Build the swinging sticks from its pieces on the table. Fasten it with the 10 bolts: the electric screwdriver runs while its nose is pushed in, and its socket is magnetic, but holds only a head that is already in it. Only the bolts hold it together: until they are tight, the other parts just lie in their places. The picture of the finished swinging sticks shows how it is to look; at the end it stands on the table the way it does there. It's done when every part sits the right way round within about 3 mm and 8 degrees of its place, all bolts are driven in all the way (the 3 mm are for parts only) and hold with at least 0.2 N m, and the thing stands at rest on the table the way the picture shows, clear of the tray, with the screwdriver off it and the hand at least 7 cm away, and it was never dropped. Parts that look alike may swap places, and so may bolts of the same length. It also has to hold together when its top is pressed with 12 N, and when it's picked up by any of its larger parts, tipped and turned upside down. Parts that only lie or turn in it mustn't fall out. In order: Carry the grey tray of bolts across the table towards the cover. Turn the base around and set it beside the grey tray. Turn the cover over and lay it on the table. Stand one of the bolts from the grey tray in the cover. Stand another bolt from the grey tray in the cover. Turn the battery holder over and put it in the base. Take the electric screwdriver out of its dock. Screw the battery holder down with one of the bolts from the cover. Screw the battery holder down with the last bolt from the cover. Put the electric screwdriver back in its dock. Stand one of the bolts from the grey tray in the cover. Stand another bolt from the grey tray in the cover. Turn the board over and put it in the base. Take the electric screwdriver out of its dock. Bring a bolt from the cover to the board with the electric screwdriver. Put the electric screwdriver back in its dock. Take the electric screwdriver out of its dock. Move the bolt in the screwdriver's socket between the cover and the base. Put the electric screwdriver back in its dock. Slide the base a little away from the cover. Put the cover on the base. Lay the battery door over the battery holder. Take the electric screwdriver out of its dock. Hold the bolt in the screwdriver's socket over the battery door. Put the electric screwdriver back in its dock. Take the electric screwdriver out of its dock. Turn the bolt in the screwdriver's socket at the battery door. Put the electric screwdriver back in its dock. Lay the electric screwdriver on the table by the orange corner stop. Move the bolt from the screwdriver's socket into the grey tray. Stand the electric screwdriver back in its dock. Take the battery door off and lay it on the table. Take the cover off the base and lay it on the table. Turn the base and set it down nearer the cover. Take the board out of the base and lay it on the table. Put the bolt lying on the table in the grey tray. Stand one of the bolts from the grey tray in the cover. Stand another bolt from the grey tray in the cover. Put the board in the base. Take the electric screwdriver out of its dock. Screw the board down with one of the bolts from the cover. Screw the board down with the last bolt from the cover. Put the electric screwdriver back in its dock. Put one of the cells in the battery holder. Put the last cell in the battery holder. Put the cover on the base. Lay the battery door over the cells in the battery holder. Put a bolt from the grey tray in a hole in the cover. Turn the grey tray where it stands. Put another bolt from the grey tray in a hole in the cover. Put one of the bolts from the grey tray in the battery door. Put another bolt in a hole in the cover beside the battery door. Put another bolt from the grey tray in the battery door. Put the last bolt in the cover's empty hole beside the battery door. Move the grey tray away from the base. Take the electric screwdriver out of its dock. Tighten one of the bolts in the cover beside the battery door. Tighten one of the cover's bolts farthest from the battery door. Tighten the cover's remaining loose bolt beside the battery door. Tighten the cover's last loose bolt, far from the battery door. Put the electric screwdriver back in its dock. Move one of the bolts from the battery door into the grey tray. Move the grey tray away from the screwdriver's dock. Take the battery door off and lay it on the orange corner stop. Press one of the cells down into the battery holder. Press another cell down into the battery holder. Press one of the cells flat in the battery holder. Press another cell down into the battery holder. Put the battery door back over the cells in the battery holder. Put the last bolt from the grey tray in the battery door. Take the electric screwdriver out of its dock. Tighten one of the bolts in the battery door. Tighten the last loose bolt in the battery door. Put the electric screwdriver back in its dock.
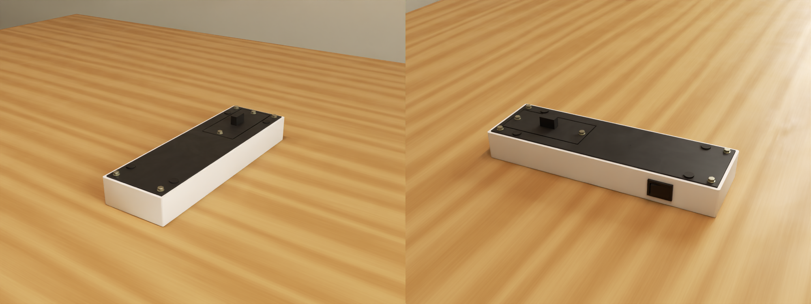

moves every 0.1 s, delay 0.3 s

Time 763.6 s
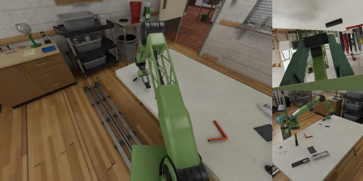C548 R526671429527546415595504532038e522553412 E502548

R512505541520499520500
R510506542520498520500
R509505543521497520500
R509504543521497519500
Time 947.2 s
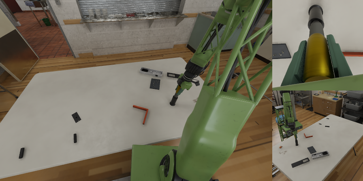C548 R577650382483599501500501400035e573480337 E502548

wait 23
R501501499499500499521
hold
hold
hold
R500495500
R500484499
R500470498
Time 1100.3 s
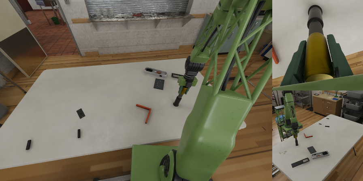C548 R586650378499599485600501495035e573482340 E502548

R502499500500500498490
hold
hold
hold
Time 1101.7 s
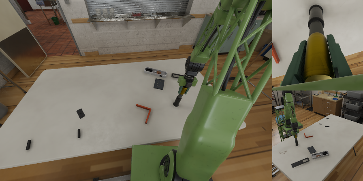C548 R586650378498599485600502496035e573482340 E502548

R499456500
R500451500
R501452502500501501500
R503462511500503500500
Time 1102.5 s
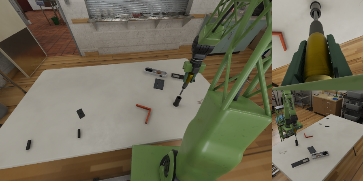C548 R586621382499599485600500492035e566471317 E502548

R510510554501510500500
R509509554501510500500
R507509552501510500500
R506509550501510500500
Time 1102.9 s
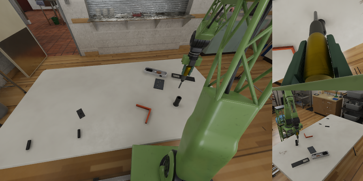C548 R590624403496599485598501479035e569477331 E502548

R507510551501510499500
R508512551500510499500
R509512552500509500500
R508512552501510500500
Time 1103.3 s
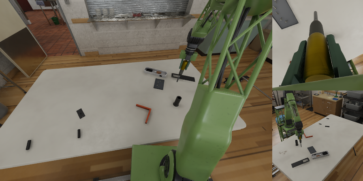C548 R593628427494599486593501464035e573487349 E502548

R507512551501510500500
R507511551501510500500
R509510551500510500500
R509509550500509500500
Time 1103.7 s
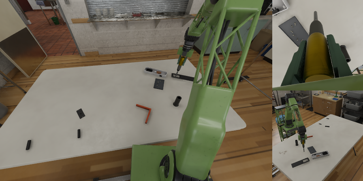C548 R597633450492599487587500450035e577499366 E502548

R508509548501509500500
R505508540501508500500
R503506528501505500500
R502504516501503500500
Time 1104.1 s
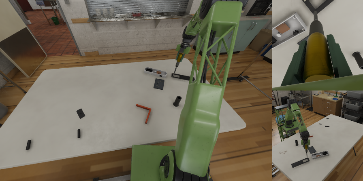C548 R600637472490599488579500438035e581513381 E502548

R501501507
R500500503
R500499501
hold
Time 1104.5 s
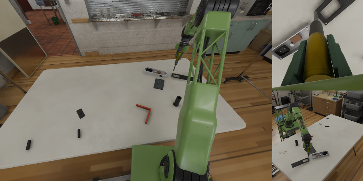C548 R601640483489599489574501433035e582523390 E502548

hold
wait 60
R498503497
R496509492
R496511491
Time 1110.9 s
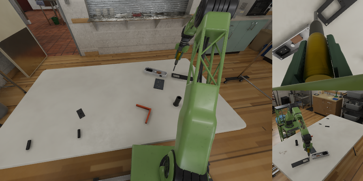C548 R602640484489599489574501433035e582524390 E502548

R497510494
R499507498
hold
R500500500
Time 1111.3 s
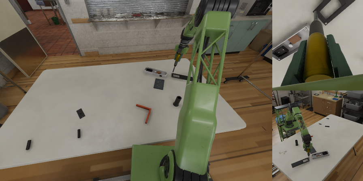C548 R600644481489599490574501433035e582523390 E502548

hold
hold
hold
hold
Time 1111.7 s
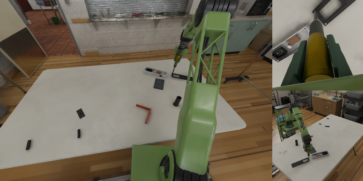C548 R600646481489599489574501433035e582523390 E502548

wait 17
R501499501
hold
hold
hold
hold
hold
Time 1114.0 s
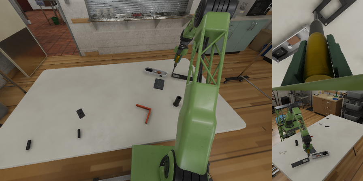C548 R600646481489599489574501433035e582524390 E502548

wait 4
R500500500
R500501499
R500502499500495500500
R500501500500487500500
R500501500499483499500
R501500500499482499500
R501500500500481500500
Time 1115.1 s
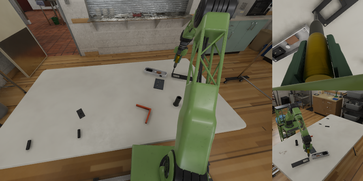C548 R600647481489599489578501437035e582524391 E502548

R501500500500481500500
R501500500500481500500
R501500500500481500500
R501499500500482500500
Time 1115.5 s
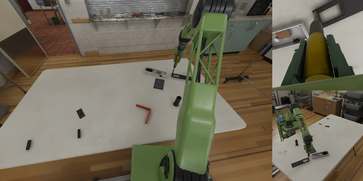C548 R600648481494599486592500462035e581525392 E502548

R501499500500482499500
R502499501500481499500
R501500501500481500500
R501500501499482500500
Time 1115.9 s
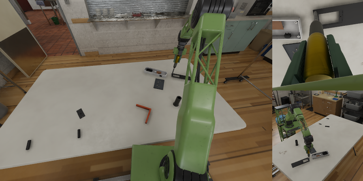C548 R601648480499599485600500490035e580525392 E502548

R501500500499482499500
R500501500500481499500
R500501499500481500500
R501501499500482500500
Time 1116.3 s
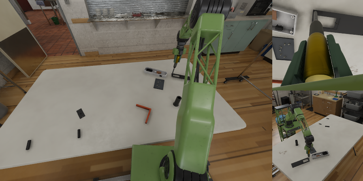C548 R602648481504599485598499519035e578525393 E502548

R501501500500482500500
R500501500499481500500
R500501500499481500500
R501502500499486500500
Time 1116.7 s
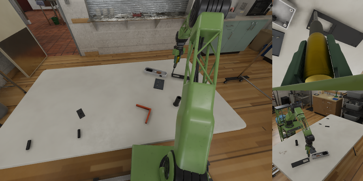C548 R602648481509599488588498547035e577524392 E502548

hold
R500500500
R500497500
R500496500
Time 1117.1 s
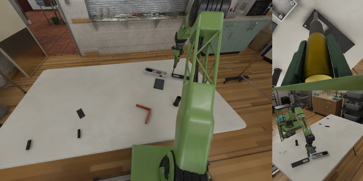C548 R602649481512599489575498566035e576523392 E502548

R500493500
R500492500
R499493500
R499491501
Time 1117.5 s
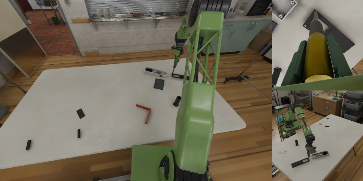C548 R602648481512599489575498566035e576523392 E502548

R498488503
R497489505500500501500
R496491507
R497494505
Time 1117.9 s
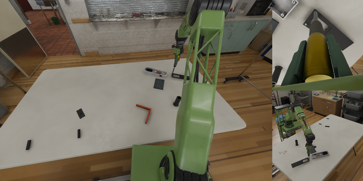C548 R602644481512599489575498566035e575522391 E502548

R498497502499500500500
hold
hold
hold
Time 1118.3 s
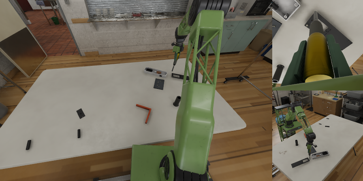C548 R601641483511599489575499566035e575522391 E502548

hold
hold
hold
hold
hold
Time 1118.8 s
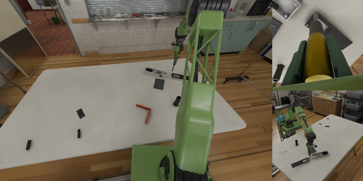C548 R600641483511599488575499566035e575522391 E502548

hold
hold
hold
hold
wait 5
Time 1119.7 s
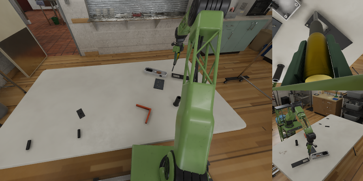C548 R600641483511599488575499566035e575522391 E502548

hold
hold
hold
hold
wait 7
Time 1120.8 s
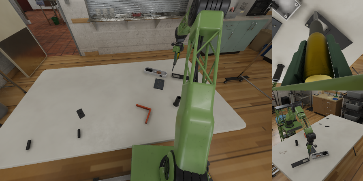C548 R600641483511599488575499566035e575522391 E502548

hold
hold
hold
hold
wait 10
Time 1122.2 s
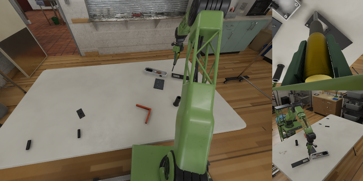C548 R600641483511599488575499566035e575522391 E502548

hold
hold
hold
hold
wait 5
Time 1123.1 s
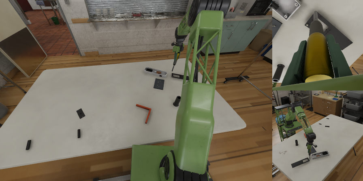C548 R600641483511599488575499566035e575522391 E502548

hold
hold
hold
hold
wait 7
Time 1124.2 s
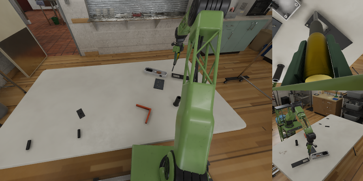C548 R600641483511599488575499566035e575522391 E502548

hold
hold
hold
hold
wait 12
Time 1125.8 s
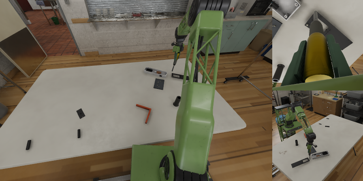C548 R600641483511599488575499566035e575522391 E502548

hold
hold
hold
hold
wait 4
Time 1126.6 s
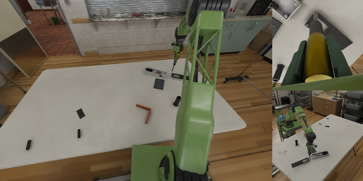C548 R600641483511599488575499566035e575522391 E502548

hold
hold
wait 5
R491498501502503501500
R478497503505506503500
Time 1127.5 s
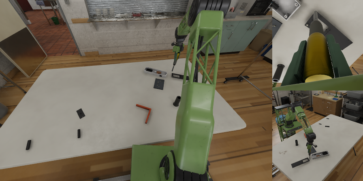C548 R600641483511599488575499566035e575522391 E502548

R464496504506510504500
R456497504506512504500
R451498504503513503500
R447497503500514502500
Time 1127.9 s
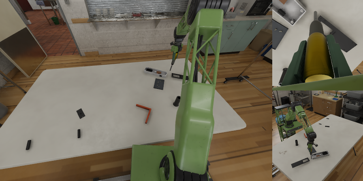C548 R594641484508599492579499561035e573521390 E502548

R450498502496514500500
R456496500494513498500
R467497500494510498500
R477496500496506498500
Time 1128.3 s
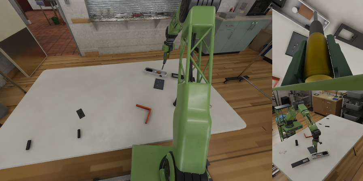C548 R572640486503600494590500543035e563518389 E502548

R488497500498503499500
R494498500499502500500
hold
R500499500
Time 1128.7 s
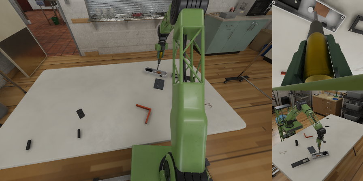C548 R558639485505599485595500531035e553521392 E502548

hold
hold
hold
hold
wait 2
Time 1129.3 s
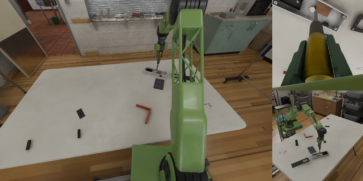C548 R557639485504599485596500529035e552521393 E502548

hold
hold
hold
hold
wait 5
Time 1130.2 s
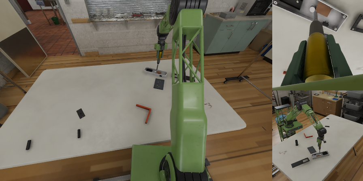C548 R557639485504599485596500529035e553521393 E502548

hold
hold
hold
hold
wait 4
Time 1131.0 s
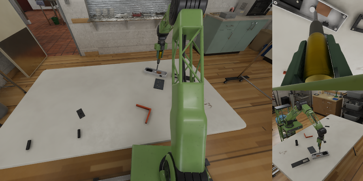C548 R557639485504599485596500529035e553521393 E502548

hold
hold
hold
hold
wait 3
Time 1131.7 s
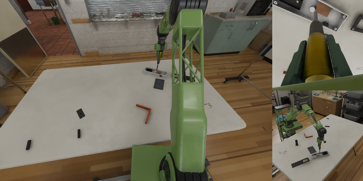C548 R557639485504599485596500529035e553521393 E502548

hold
hold
hold
hold
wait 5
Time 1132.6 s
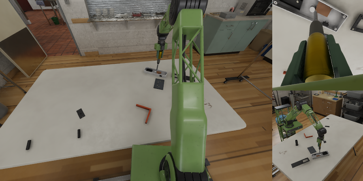C548 R557639485504599485596500529035e553521393 E502548

hold
hold
hold
hold
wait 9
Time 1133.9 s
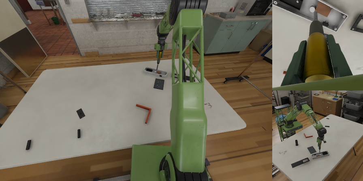C548 R557639485504599485596500529035e553521393 E502548

hold
hold
hold
hold
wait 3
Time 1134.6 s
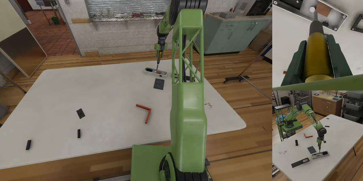C548 R557639485504599485596500529035e553521393 E502548

hold
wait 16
R500502499
R501508497
R502512496
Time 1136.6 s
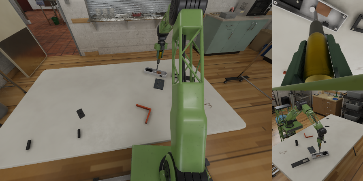C548 R557639485504599485596500529035e553521393 E502548

R501511498
R500507500
R499503500
hold
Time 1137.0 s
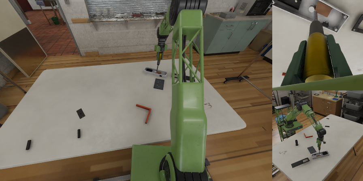C548 R558643484504599485596500529035e553522393 E502548

hold
hold
hold
hold
hold
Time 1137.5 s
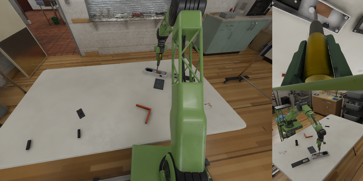C548 R558644484504599485596500529035e553523394 E502548

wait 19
R501499500
R501498500
R501498499
hold
R500499500
hold
hold
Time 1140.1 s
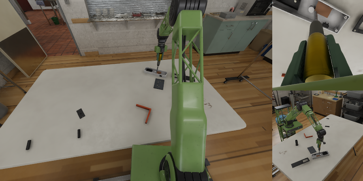C548 R558644484504599485596500529035e553523394 E502548

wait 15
R500500500
R500502500
R500503500
R500503500
R501502500
R501501500
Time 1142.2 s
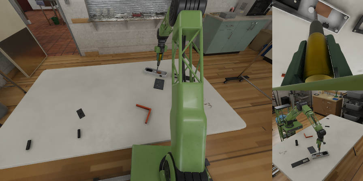C548 R558645484504599485596500529035e553523394 E502548

R500501500
R500502500500500499500
R499503500
R499504501
